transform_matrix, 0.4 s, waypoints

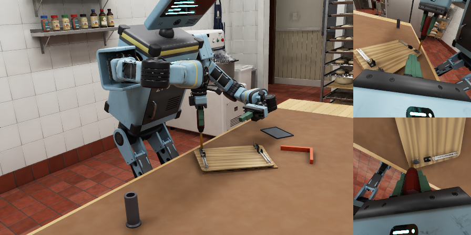R 325 -59 913, 0 1 -100, 69 -72 -1, 30. L 414 140 885, -17 -97 -16, -99 17 0, 0. Base. Camera 1174 -1157 1352, -64 71 -29, 75 65 -6
right matrix: 0.721 0.693 -0.001 0.325 0.693 -0.721 0.010 -0.059 0.006 -0.008 -1.000 0.913; gripper: 0.030
left matrix: -0.030 -0.985 -0.169 0.414 -0.161 0.172 -0.972 0.140 0.987 -0.002 -0.164 0.885; gripper: 0.000
base: 0.000 0.000 0.000

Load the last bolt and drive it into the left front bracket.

right matrix: 0.720 0.694 0.005 0.325 0.694 -0.720 0.013 -0.058 0.013 -0.005 -1.000 0.914; gripper: 0.000
left matrix: -0.031 -0.985 -0.170 0.414 -0.160 0.173 -0.972 0.140 0.987 -0.003 -0.163 0.885
